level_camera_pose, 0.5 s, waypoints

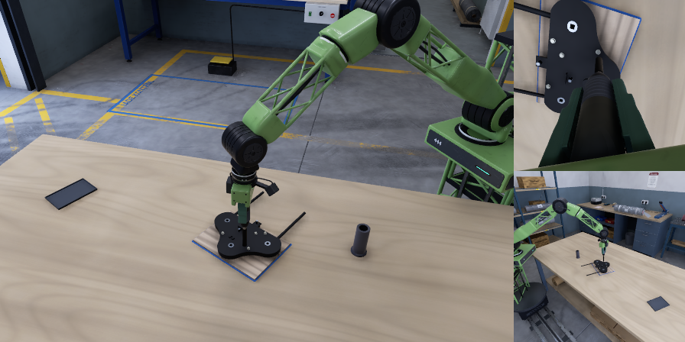R -34 772 848, -2 100 1, -15 0 -99, 30. Base. Camera 923, 0 59 81, 100 0 0
R491693462498600501485500401030 B500500500

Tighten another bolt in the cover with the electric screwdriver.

R494692461499600501485501401015
